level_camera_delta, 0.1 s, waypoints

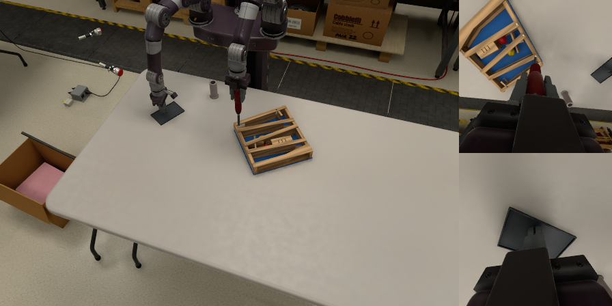R -393 1357 1363, 0 100 0, 23 0 97, 2. L -9 1109 1179, -1 100 -3, -92 0 40, 34. Base. Camera 1372, -3 78 62, 100 4 0

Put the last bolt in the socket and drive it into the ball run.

R500500500499500500498 L499498504500500500491 B499499500
